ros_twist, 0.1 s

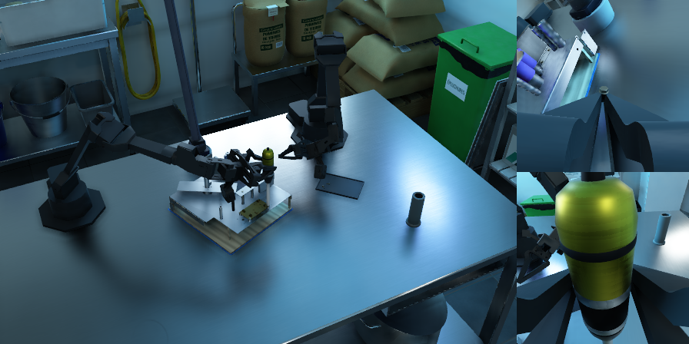R 402 94 230, -5 95 -32, 100 5 0, 34. L 212 231 88, -52 -70 -49, -46 71 -53, 2. Camera 1635 -504 1308, -71 32 -63, 42 91 -1

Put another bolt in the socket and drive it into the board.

right_twist: {linear: {x: 0.000, y: 0.000, z: 0.000}, angular: {x: 0.00, y: 0.00, z: 0.00}}
right_gripper: {position: 0.029}
left_twist: {linear: {x: 0.004, y: -0.037, z: 0.036}, angular: {x: 0.01, y: 0.56, z: 0.37}}
left_gripper: {position: 0.000}
